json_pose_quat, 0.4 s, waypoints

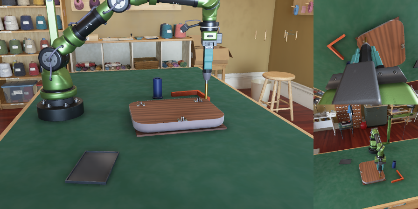R 550 -84 182, 0 0 -100, -25 -97 0, 32. Camera 200 -1078 375, 15 94 -32, 99 -16 -1
{"arm": {"position": [0.550, -0.084, 0.182], "rotation": [0.000, -0.992, 0.124, -0.001], "gripper": 0.032}}

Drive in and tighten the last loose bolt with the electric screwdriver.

{"arm": {"position": [0.548, -0.083, 0.183], "rotation": [0.000, -0.992, 0.124, -0.002], "gripper": 0.001}}
